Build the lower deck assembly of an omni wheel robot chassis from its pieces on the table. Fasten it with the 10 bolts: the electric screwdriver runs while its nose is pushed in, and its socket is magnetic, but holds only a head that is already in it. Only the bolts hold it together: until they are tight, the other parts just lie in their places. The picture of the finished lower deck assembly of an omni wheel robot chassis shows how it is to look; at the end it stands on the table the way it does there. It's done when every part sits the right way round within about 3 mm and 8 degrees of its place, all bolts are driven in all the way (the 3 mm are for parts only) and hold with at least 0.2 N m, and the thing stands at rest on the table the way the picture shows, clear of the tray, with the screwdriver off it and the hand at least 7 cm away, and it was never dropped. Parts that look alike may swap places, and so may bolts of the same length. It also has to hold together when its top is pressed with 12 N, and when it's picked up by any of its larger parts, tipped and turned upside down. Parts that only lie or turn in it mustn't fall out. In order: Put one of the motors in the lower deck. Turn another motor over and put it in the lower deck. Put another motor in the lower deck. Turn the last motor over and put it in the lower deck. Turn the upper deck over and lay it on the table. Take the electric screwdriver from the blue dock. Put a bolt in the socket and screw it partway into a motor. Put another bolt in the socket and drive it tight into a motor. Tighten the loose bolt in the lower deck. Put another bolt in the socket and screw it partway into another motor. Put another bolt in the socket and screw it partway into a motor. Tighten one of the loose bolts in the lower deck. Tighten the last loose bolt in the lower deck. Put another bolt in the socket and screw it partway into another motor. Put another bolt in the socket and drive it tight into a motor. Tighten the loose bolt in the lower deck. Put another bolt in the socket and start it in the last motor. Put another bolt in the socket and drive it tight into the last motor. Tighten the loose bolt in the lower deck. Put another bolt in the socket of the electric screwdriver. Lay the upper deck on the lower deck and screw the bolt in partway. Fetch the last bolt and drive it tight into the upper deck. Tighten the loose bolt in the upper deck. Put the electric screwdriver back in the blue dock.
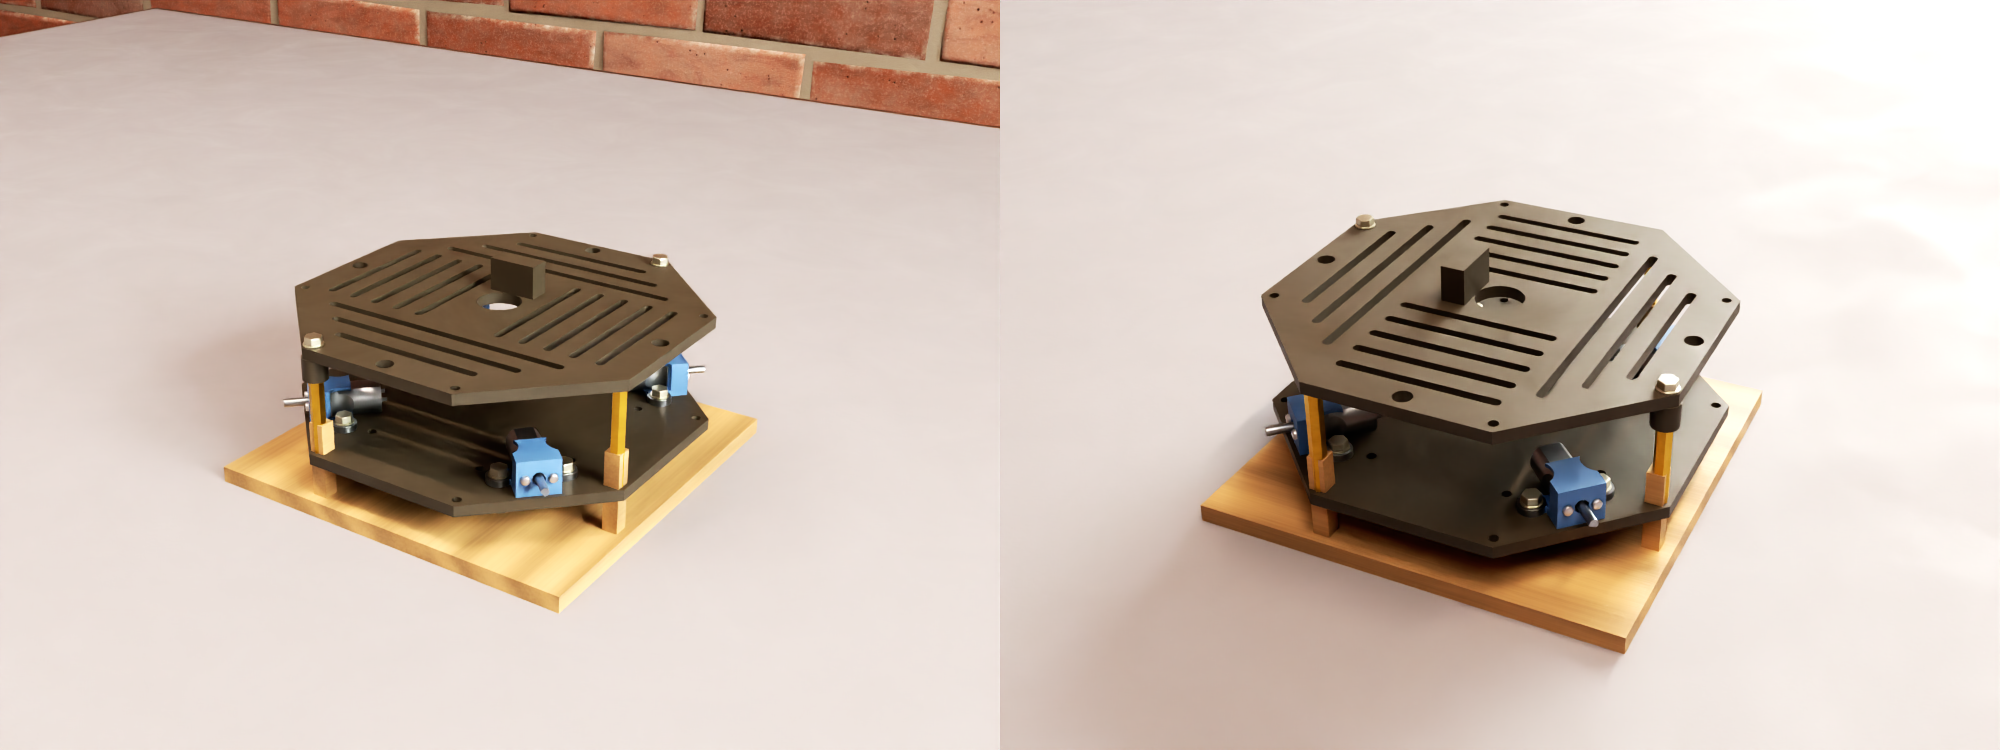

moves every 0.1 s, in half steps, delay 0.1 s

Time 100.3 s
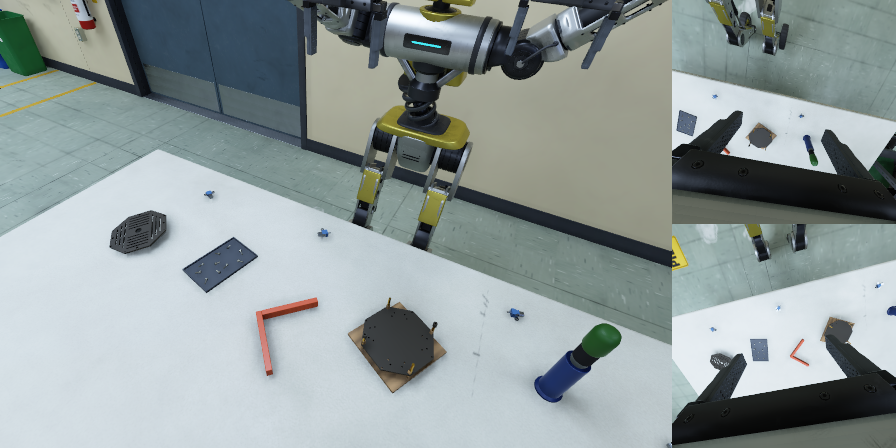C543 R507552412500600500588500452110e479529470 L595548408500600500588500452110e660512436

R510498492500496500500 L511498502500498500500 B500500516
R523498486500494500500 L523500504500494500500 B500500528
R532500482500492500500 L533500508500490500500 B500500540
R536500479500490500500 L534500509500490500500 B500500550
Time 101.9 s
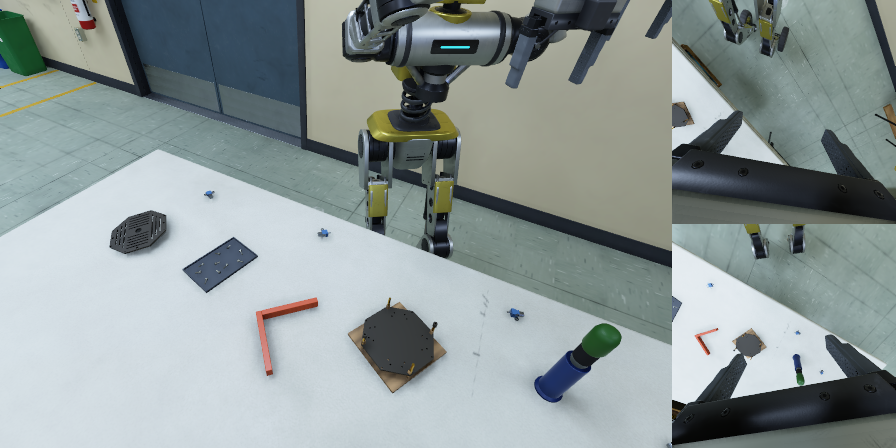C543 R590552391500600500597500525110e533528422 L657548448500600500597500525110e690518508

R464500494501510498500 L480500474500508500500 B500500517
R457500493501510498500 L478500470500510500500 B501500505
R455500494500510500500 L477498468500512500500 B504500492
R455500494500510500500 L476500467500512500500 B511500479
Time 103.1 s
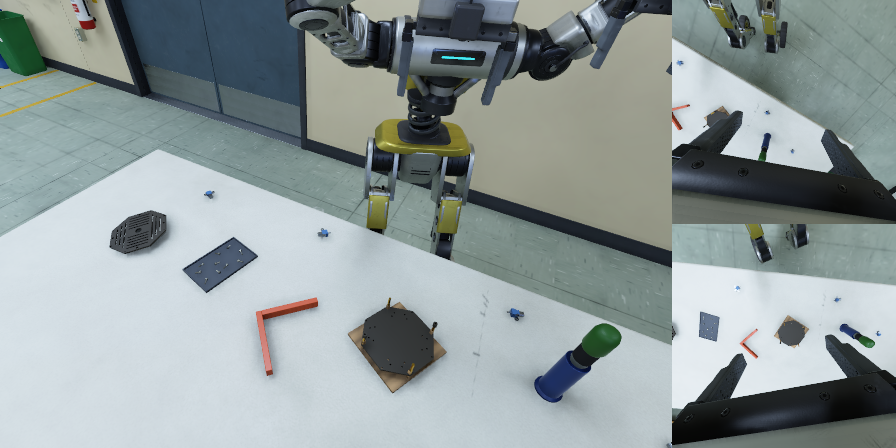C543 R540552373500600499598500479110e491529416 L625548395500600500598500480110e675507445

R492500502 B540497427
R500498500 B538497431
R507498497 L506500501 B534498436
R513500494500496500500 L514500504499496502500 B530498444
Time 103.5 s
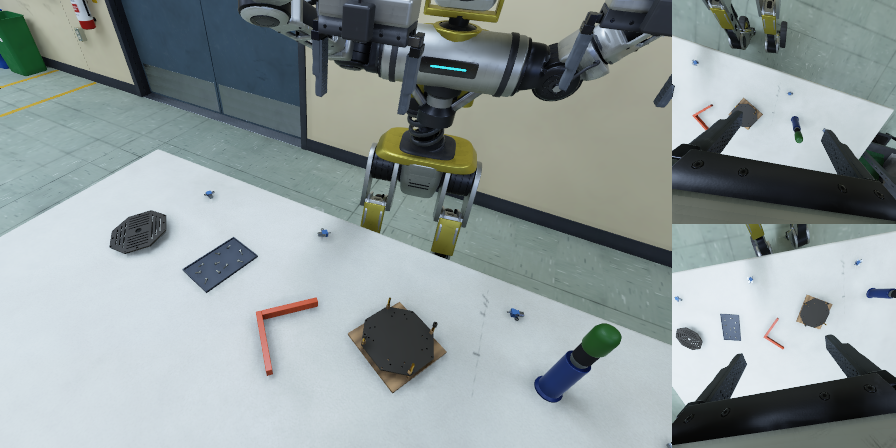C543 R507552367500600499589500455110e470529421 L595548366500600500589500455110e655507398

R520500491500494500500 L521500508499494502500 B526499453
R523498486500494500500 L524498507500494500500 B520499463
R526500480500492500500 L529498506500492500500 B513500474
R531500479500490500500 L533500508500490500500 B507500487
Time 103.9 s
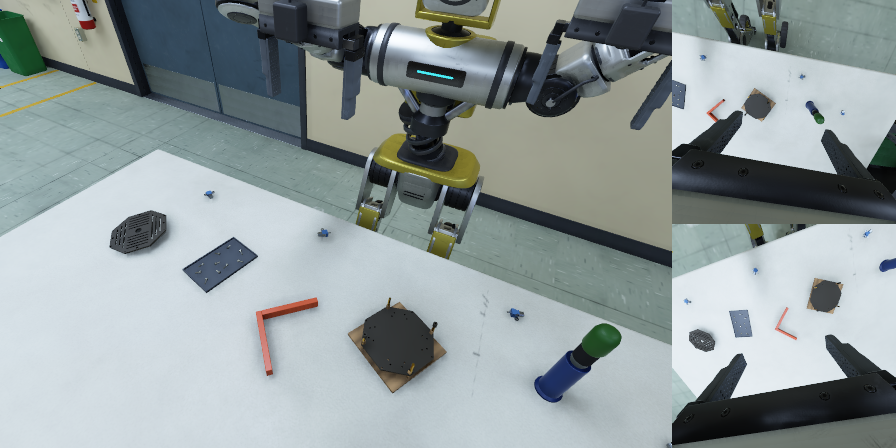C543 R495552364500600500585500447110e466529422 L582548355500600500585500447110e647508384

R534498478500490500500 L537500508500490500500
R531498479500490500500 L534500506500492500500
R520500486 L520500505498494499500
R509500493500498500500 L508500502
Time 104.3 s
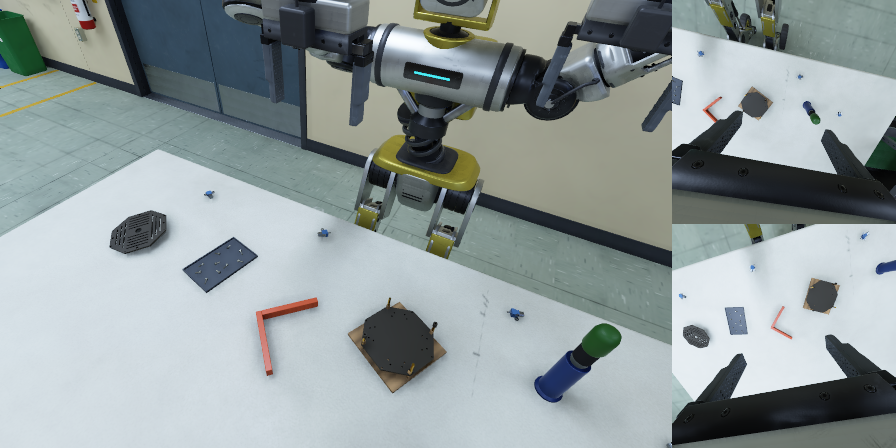C543 R499551359500600500587500451110e470529418 L587548355500600500587500451110e651511382

L502500501500498500500
R501500498
hold
hold
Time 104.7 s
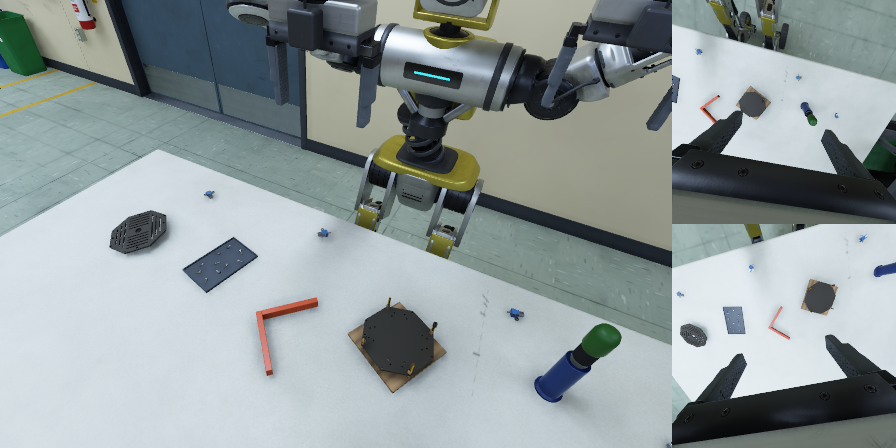C543 R500551358500600500588500452110e472528417 L588548355500600500588500453110e652512383

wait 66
L501500498500498500500
L506504494500494500500
L511508490497490501500
L516512484497484501500
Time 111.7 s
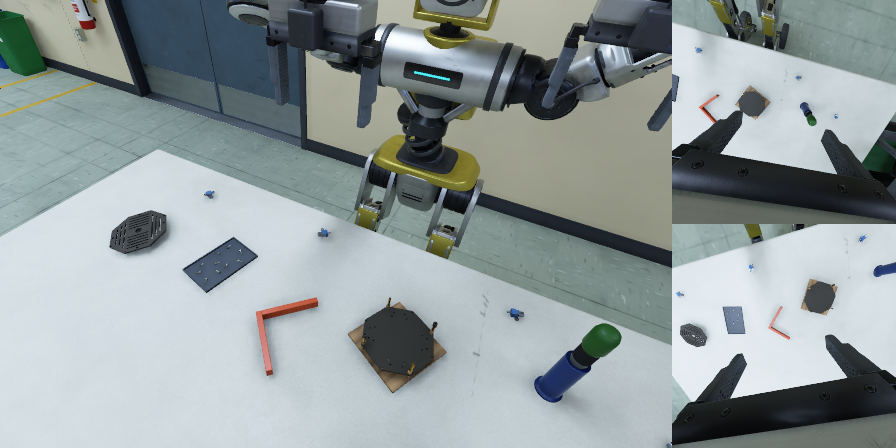C543 R500551358500600500588500452110e472528417 L588548354500600500589500455110e652512383

L523516477497478501500e512506507
L528520473496472500500
L535526469496466500500
L539532465496462500500e523516509
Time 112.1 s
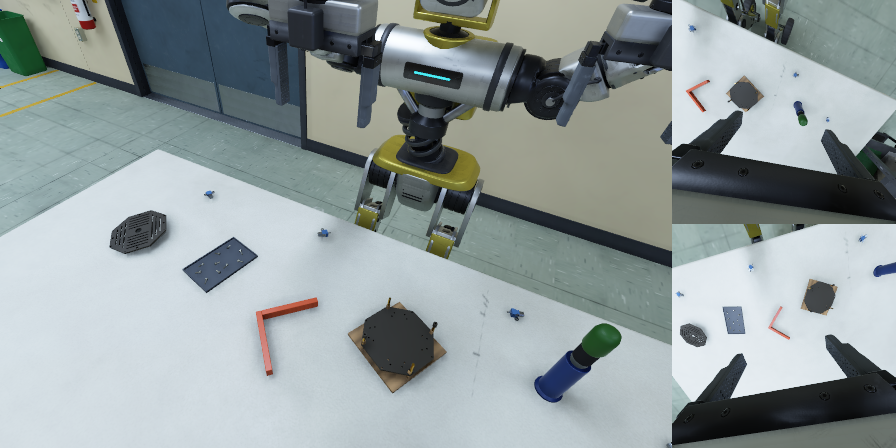C543 R500551358500600500588500452110e472528417 L593551350500600497595499470110e656514384

L545538464496460500500
L551542465496456500500e526522511
L554548465497452501500
L557556467497452501500e529528510
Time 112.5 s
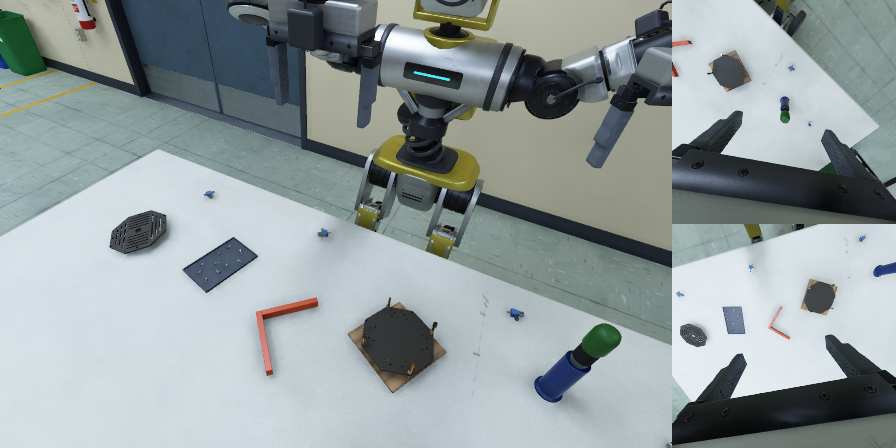C543 R500551358500600500588500452110e472529417 L603560342501600494600499501110e661518386

L558564469496450500500
L558570474496450500500
L555576479498450499500e526536507
L550582483500452500500
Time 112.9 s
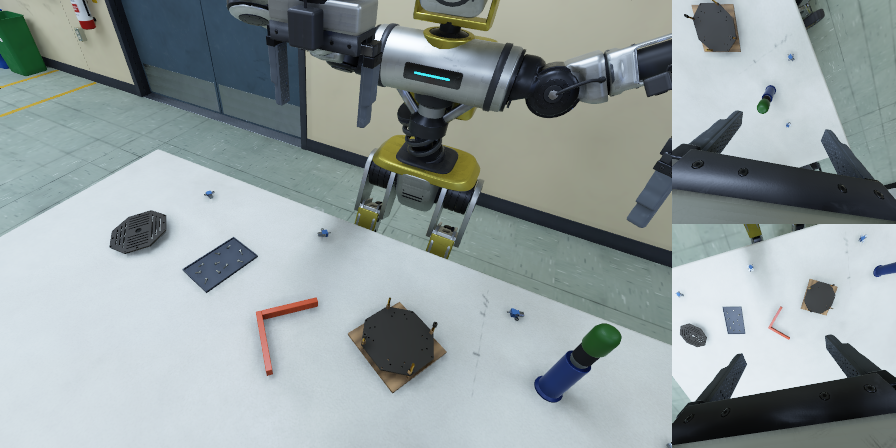C543 R500551358500600500588500452110e472529417 L616574335503600493592500539110e668526387

L544586489500454500500
L538590495498454499500e523544500
L531594502498456499500e523550497
L521596508500462500500e516548496
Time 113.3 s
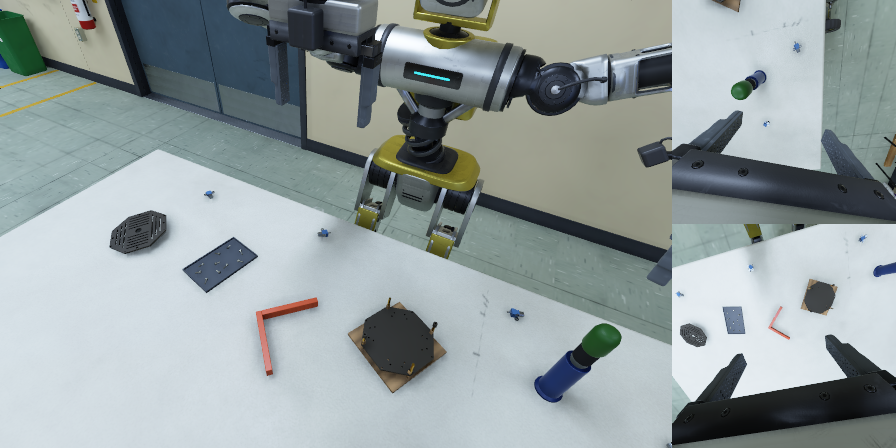C543 R500551358500600500588500452110e472528417 L626593333505600494572500570110e673535388

L512594512503464499500e511546493
L504592516502466501500e510548492
L497588521500470500500e508546491
L488584523500474500500e504542489
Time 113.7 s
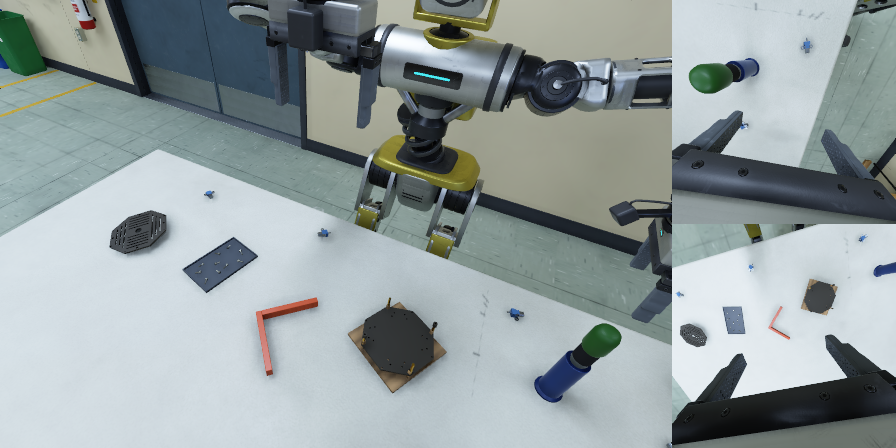C543 R500551358500600500588500452110e472529417 L629614335506600497549500587110e676546387

L482580526502478501500e501542487
L477574531501480503500
L474566531501482503500e498534487
L472560532501484503500
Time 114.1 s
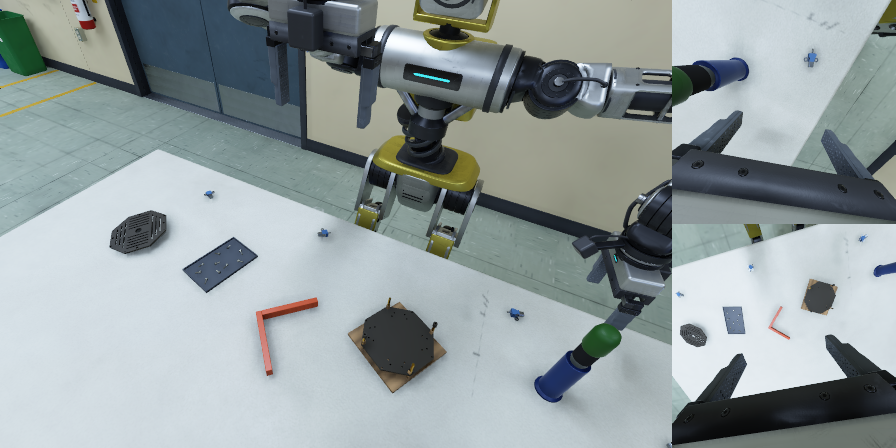C543 R500551358500600500588500452110e472529417 L626632341506600498533500595110e677554384

L471552529500486504500
L472548532501490503500
L473540530501492503500
L474534528501492503500
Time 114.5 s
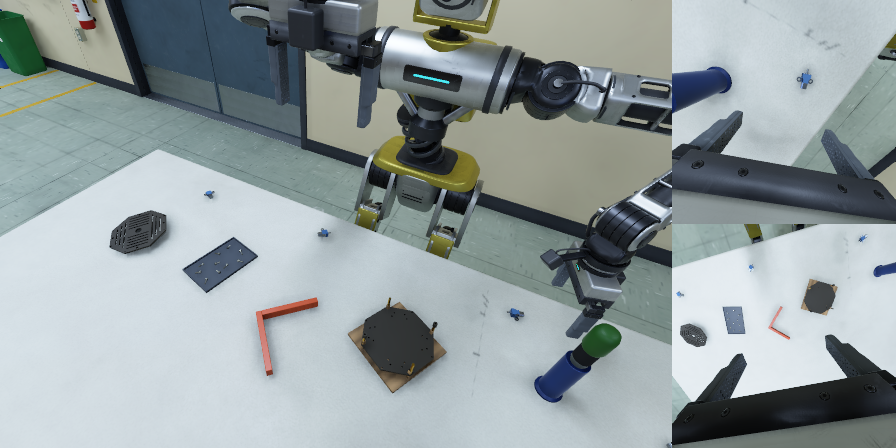C543 R500551358500600500588500452110e473529417 L619645348504600499522500597110e675561380

L477528523501494503500
L480524521501496503500
L484520519501496503500
L488514516501496503500e495502492
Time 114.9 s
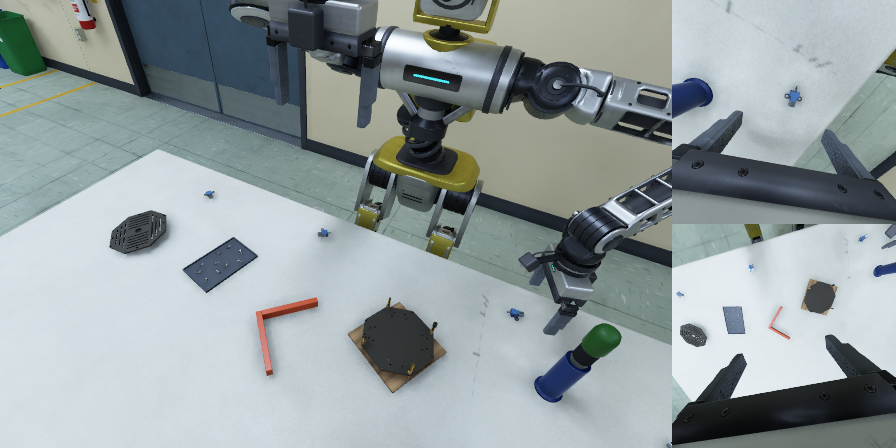C543 R500551358500600500588500452110e472529417 L614651353502600500518500598110e674566378

L491510511
L494506506
L496504502
L499500502
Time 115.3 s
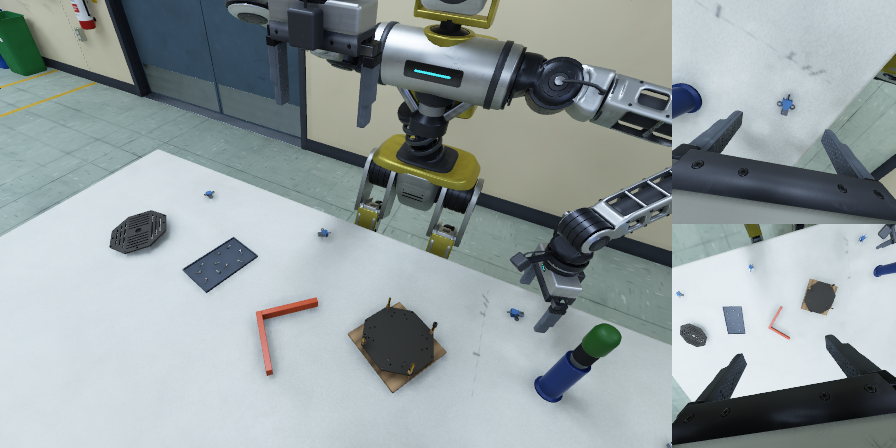C543 R500552358500600500588500452110e471528417 L612654356501600500516500599110e673567377

hold
hold
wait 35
L500508500500500500460
L499522497499500502460
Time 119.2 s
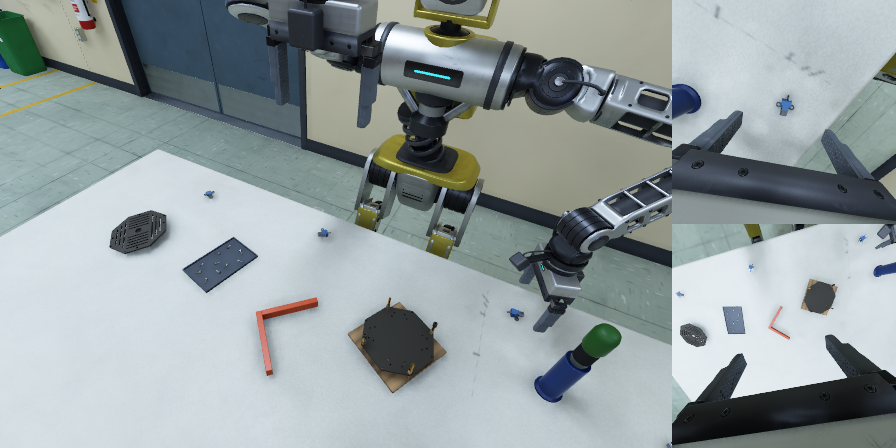C543 R500551358500600500588500452110e471528417 L612654356500600500516500599110e673567377

L499532497499500502460
L499532497500500500460
L498526499500502500461
L500522500
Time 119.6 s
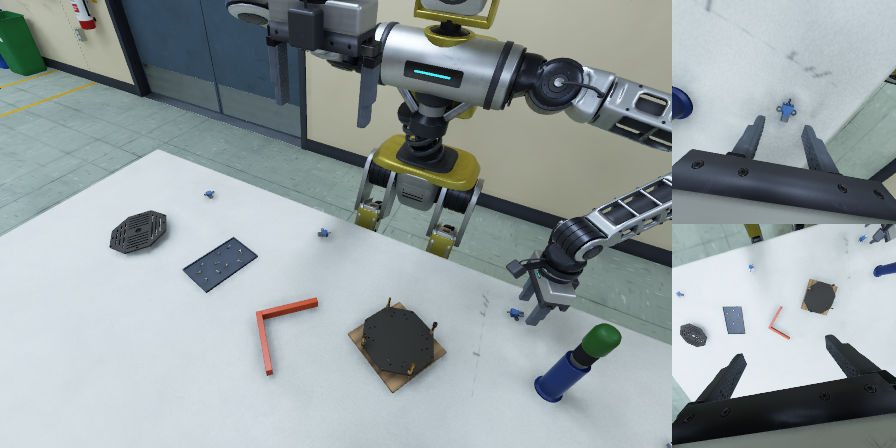C543 R500551358500600500588500452110e471528417 L612660355500600500516500599037e672571376

L500518500
hold
L500502500500500500473
hold
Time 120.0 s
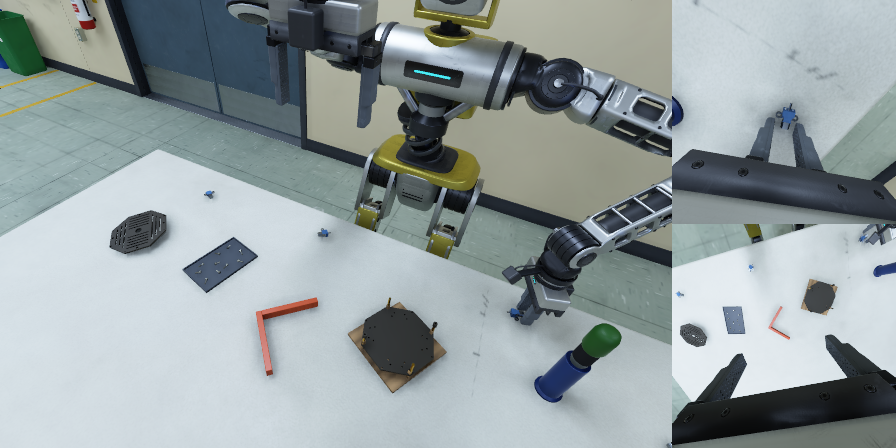C543 R500551358500600500588500452110e471528417 L611664355500600500517500599027e671573375

hold
hold
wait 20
R501506503500504500460 L500490500500498500500
R503518511500514500460e486500512 L500470500
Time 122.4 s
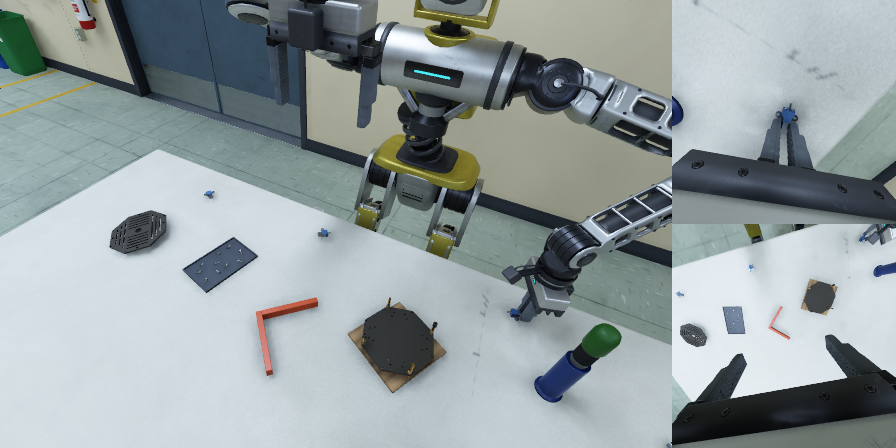C543 R500552358500600500587500451102e471528417 L612663355500600500516500599011e671572375

R501534522500526500460 L489454496500492500500
R500546531500536500460 L469448489500480500500
R501556533500544500464 L449450481500468500500
R502560536501550498500 L428458473500462500500e465562469
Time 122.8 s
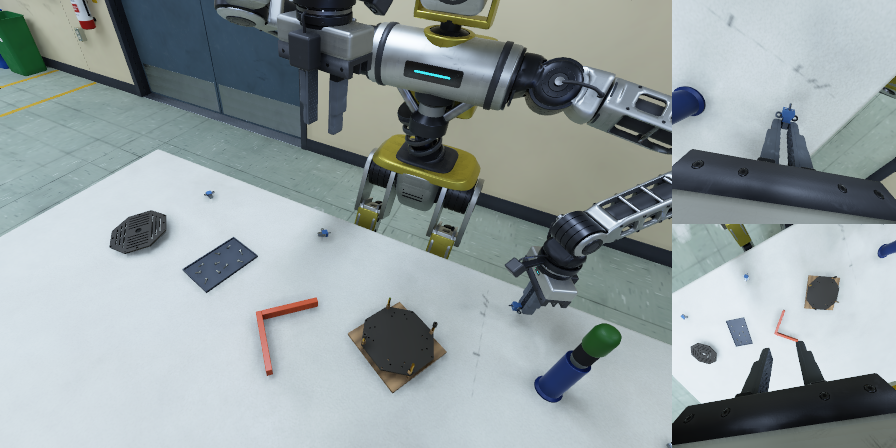C543 R500562364500600500572500430026e464531422 L605652353500600499502501600011e670573373

R503562537501556498500 L416464468500456500500
R503562537500562500500 L415466470500448500500
R502562539500566500500 L415466467500442500500
R502562539501570498500e474510528 L412472468500438500500
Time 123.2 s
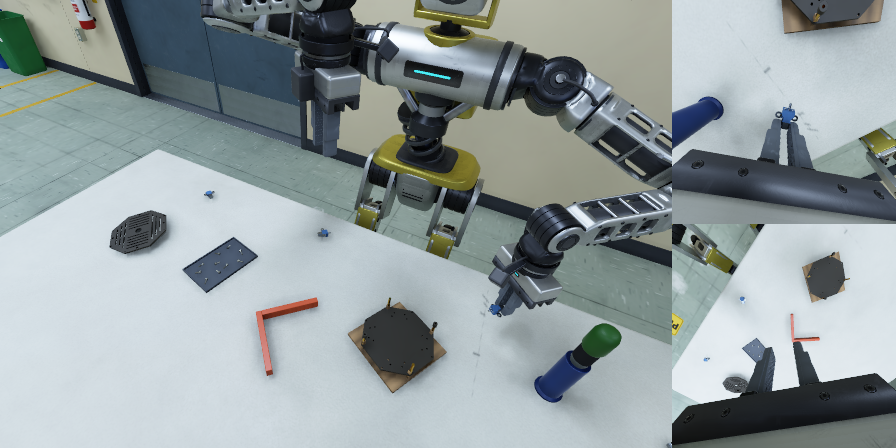C543 R501574372500600500539500408026e458535426 L589645347500600500469500595011e661585367

R502562539501576498500 L412480468500434500500
R503560537500582500500 L411488465500434500500
R503562537500588500500 L411494465500436500500
R503562537501592498500 L409500469498440499500
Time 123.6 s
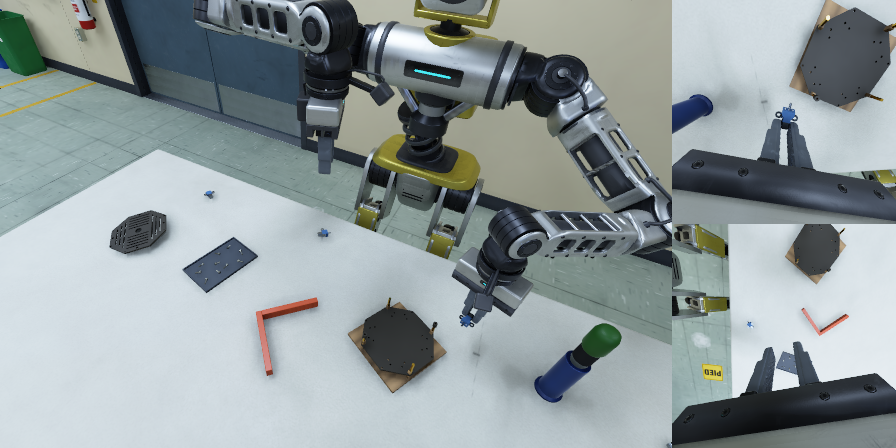C543 R502588380500600499480499402026e452537432 L569641339500600500427500569011e641597358

R502562539501594498500e488506521 L409508469497446501500
R502562539502596501500 L408514466497452501500
R503562537500596500500 L413514466499458502500
R503562537500596500500 L420514470499466502500
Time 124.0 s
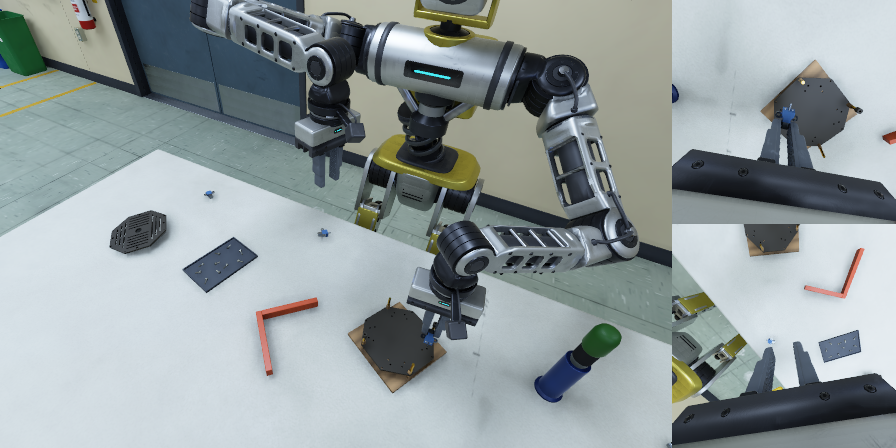C543 R503602389500600500420500440026e449539436 L549643332501600500406501535011e619602353

R503560537500596500500 L439516477497478501500
R505560538500592500500e493512508 L468520488497488501500
R503562537500588500500 L490518494499494502500
R503562537500584500500 L498510496
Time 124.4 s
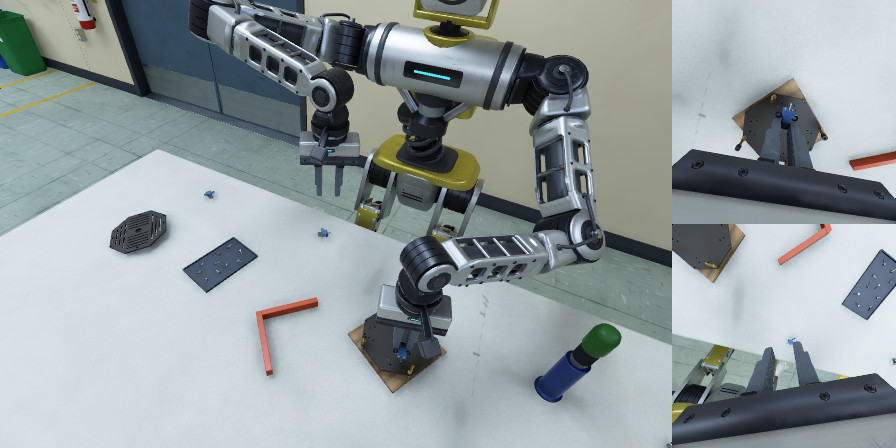C543 R503616397500600500400500507026e447543438 L538647328500600499402501520011e605602353

R503562537500580500500
R502562536500574500500e493526500
R501562538500568500500 L502500501
R502562539500564500500
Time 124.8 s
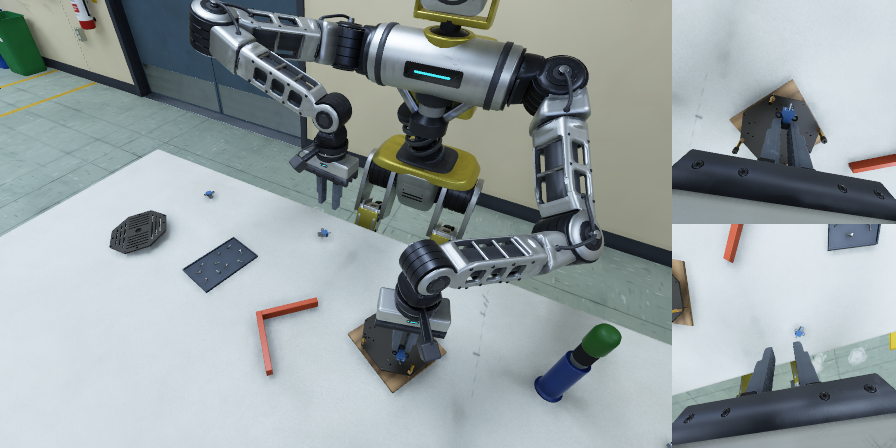C543 R504630405500600500421500561026e445548439 L538647328500600499402500519011e605603353

R504562540500558500500
R504562540500554500500
R503560534500548500500
R503556523500542500500
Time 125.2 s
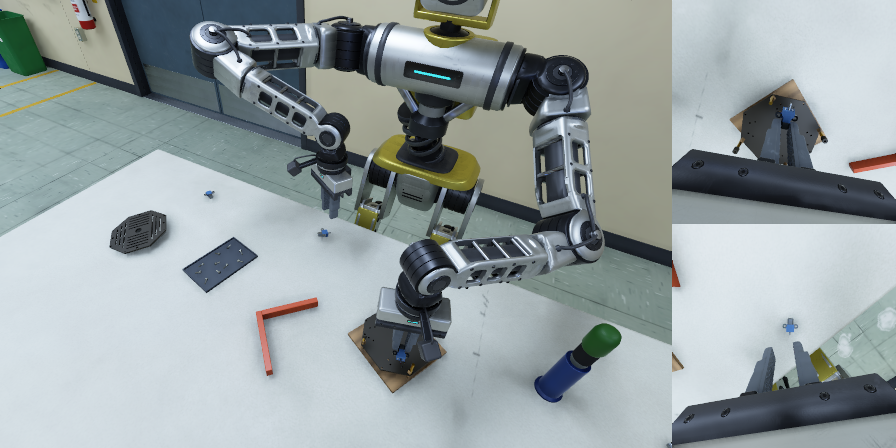C543 R505644414500600500454500589026e444559439 L538647328500600499402500519011e605603353

R502546513500530500500
R501536505500514500500e500538507
R499522502 Le499500502
hold
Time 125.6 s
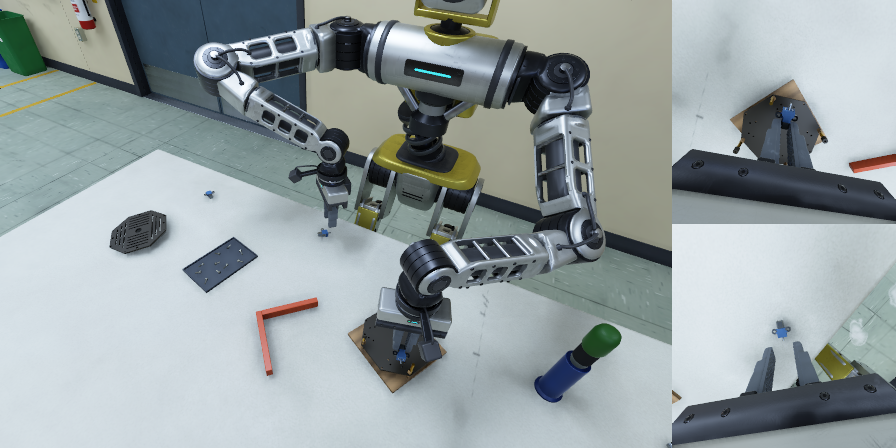C543 R505653417500600500471500596026e444569441 L538647328500600499402500519011e605602354

hold
R501498498
hold
hold
hold
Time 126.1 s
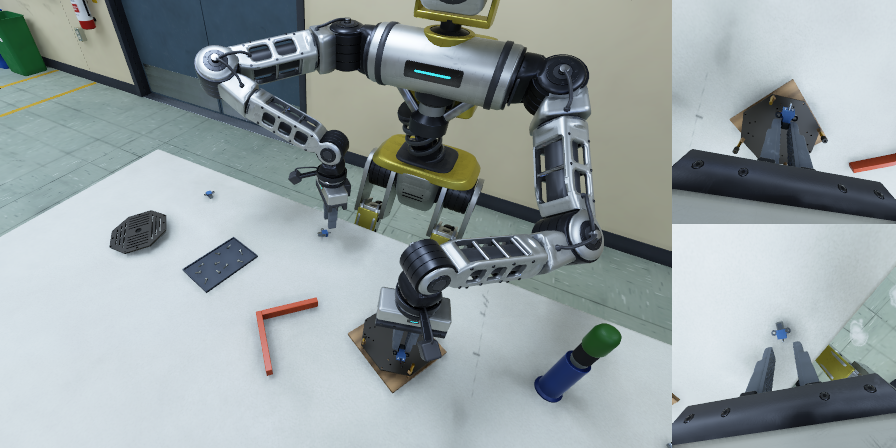C543 R505654416500600499471500596026e443570441 L538647328500600499402500519011e605603354

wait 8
L500504500
L498516499
L497526501
L497526501
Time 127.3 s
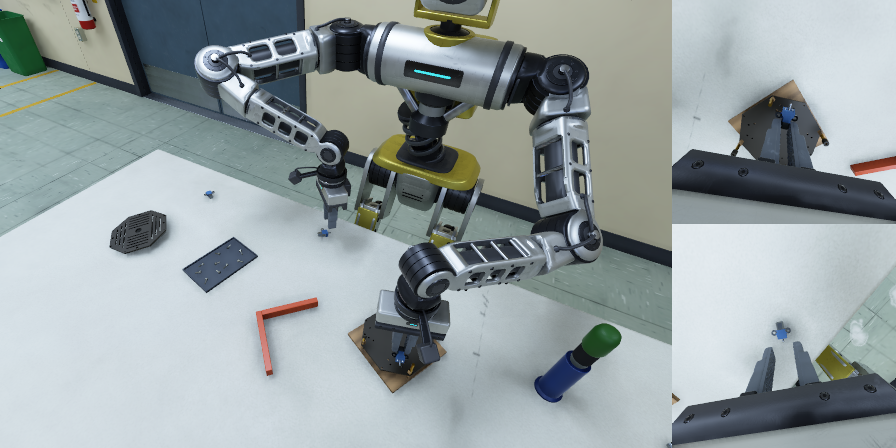C543 R505654417500600500471500596026e443570441 L538650328500600499402500519011e605603354

L498520499
L498514499
L500510500
L500508500
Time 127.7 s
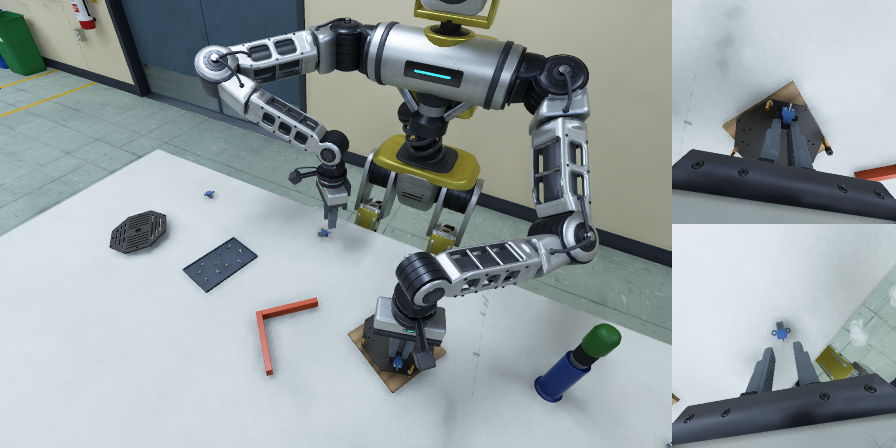C543 R505654417500600500471500596026e443570441 L537654328500600499402500519011e604604355

L500510500
L500510500
L500508500
L500508500
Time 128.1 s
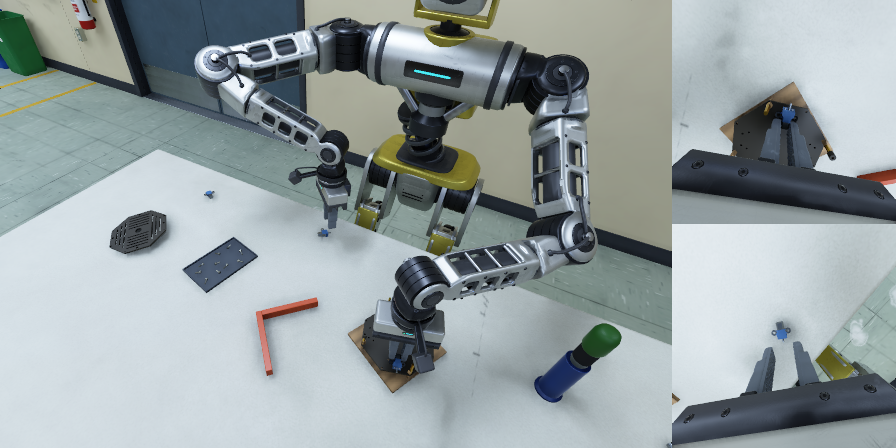C543 R505654417500600500471500596026e443570441 L537656328500600499402500519011e604605355

L500508500
L500508500
L500508500
hold
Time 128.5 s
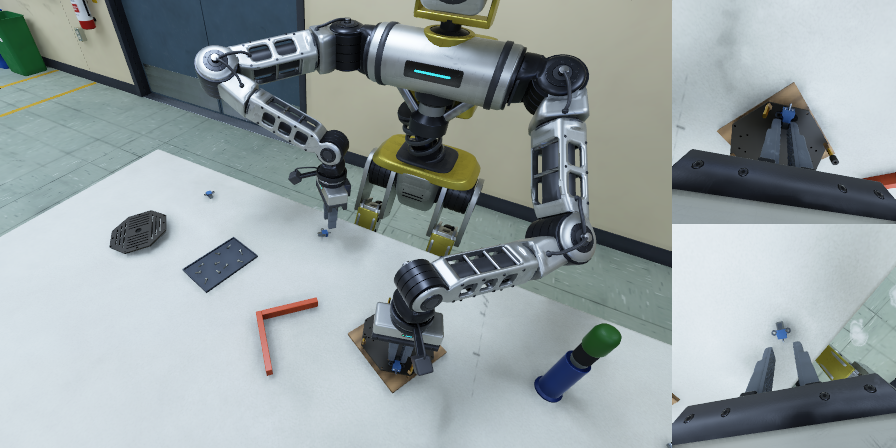C543 R505654417500600500471500596026e443570441 L537658328500600499402500519011e604606356

L500502500
hold
hold
Le507480485
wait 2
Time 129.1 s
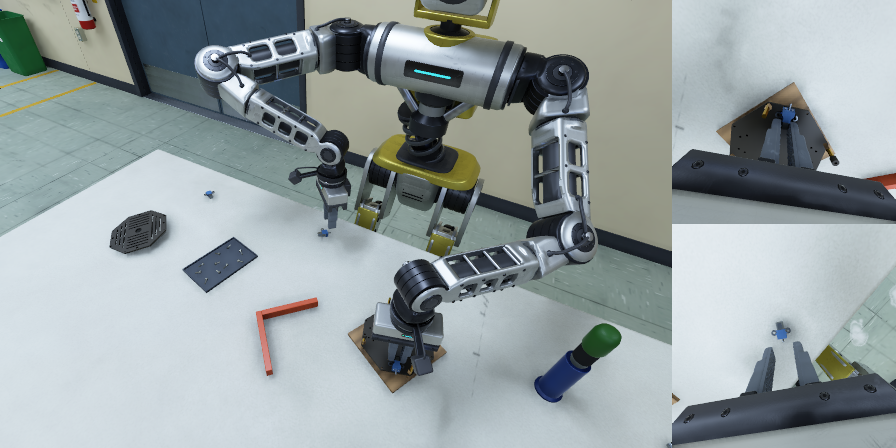C543 R505654417500600499471500596026e443570441 L537658328500600499402500520011e605604354

hold
hold
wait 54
R498508499500502500500
R498522499500504500500
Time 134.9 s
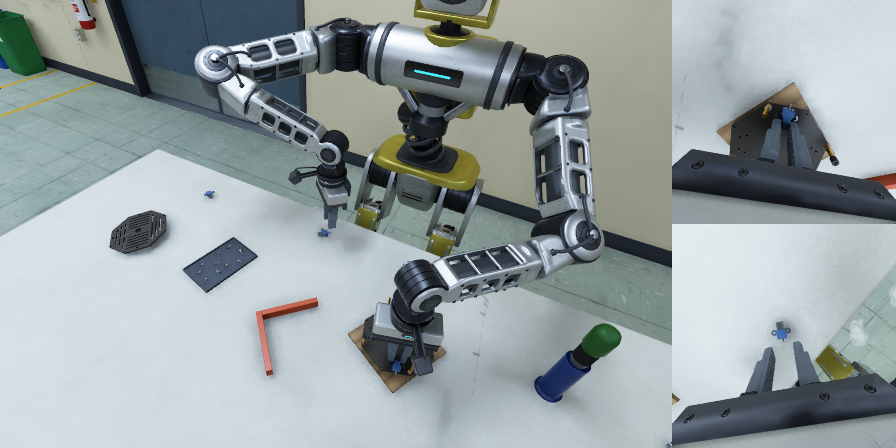C543 R505654416500600499471500596026e443570441 L537658328500600499402500519011e605603354

R498532499500506500500
R499532497
R499528497500502500500
R500524500
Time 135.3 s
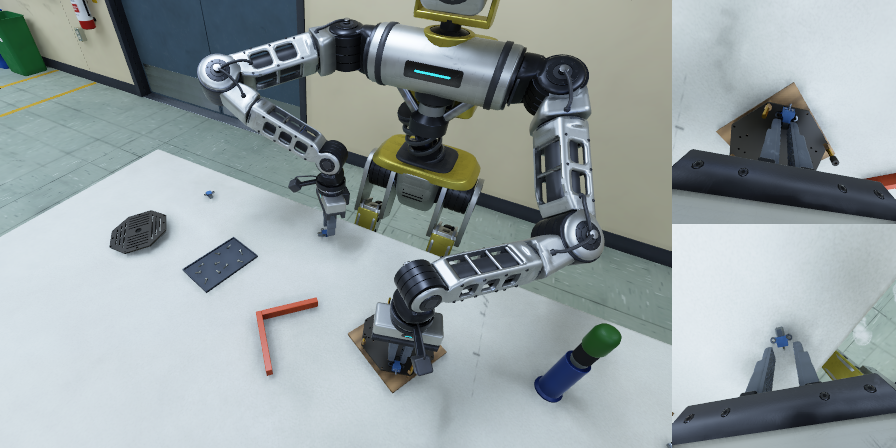C543 R505661416500600500474500597026e444574441 L537658328500600499402500519011e605603354

R500518500
hold
R500502500500500500474
hold
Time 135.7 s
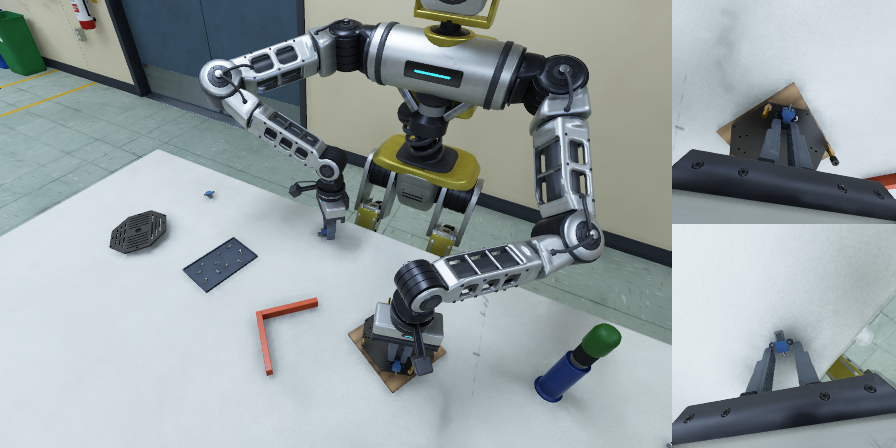C543 R505664416500600500475500597022e445577440 L537658328500600499402500519011e605603354

hold
hold
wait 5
Re498580569
hold
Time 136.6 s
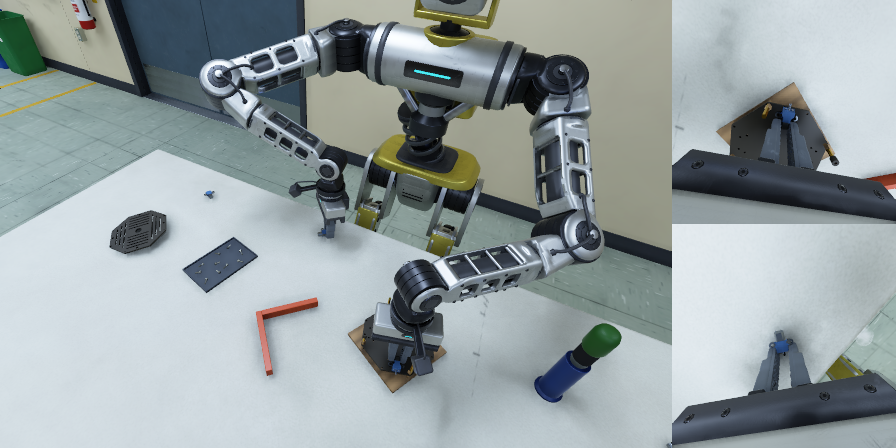C543 R505663416500600499474501597014e445577440 L537658328500600499402500519011e605603354

hold
hold
hold
hold
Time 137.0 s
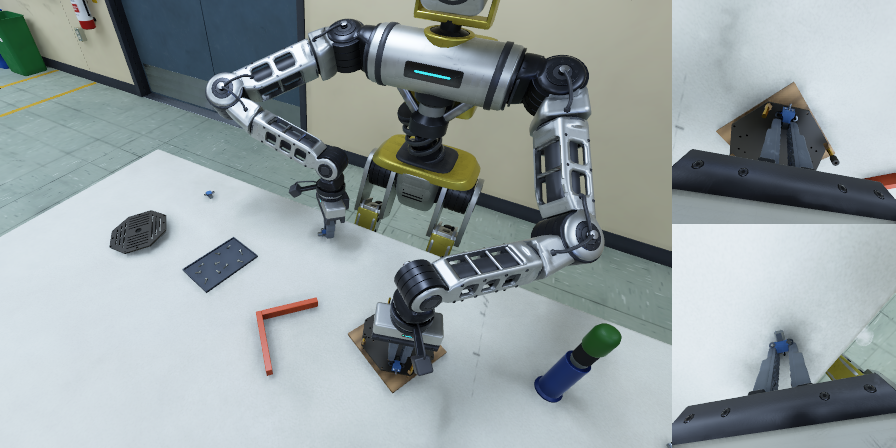C543 R505664416500600500475500597014e444587449 L537658328500600499402500520011e605603354

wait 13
L500502500500500500515
R500490500 L500502500500500500508
R500480500
R501468498500504493500
